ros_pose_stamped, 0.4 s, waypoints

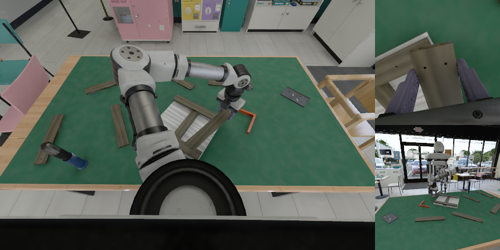R 667 -182 102, 0 0 -100, -71 -70 0, 51. Base. Camera 239 1 672, 53 0 -85, 1 -100 0
pose: {position: {x: 0.6665, y: -0.1819, z: 0.1023}, orientation: {x: -0.923, y: 0.385, z: -0.001, w: 0.001}}
gripper: {position: 0.0510}
base: {forward: 0.0000, left: 0.0000, turn_left: 0.000}

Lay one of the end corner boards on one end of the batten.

pose: {position: {x: 0.6815, y: -0.1557, z: 0.0717}, orientation: {x: -0.960, y: 0.281, z: -0.001, w: 0.001}}
gripper: {position: 0.0411}
